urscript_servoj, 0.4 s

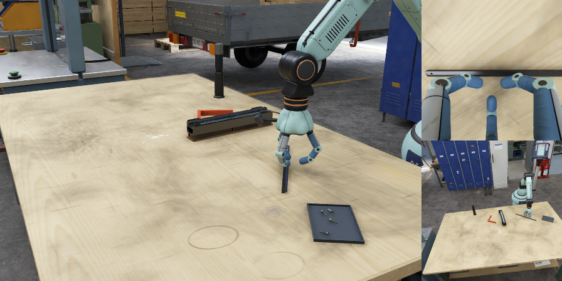R joints 6 28 98 2 42 150, 486 -54 26, 1 0 -100, -92 -38 -1, 34, tips 0 -25 133, 21 13 133, -22 12 132. Torso joints 155. Base. Camera 1168 827 489, -42 -84 -34, -89 45 -1
servoj([0.1050, 0.4893, 1.7189, 0.0284, 0.7387, 2.6198])
rq_move(194)
set_thumb([0.000, -0.025, 0.133])
set_index([0.021, 0.013, 0.133])
set_middle([-0.022, 0.012, 0.132])
set_torso([0.155])
set_base([0.000, 0.000, 0.0000])

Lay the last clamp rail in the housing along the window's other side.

servoj([0.1242, 0.5476, 1.6605, 0.0337, 0.7385, 2.5970])
rq_move(193)
set_index([0.022, 0.013, 0.133])
set_middle([-0.022, 0.013, 0.132])
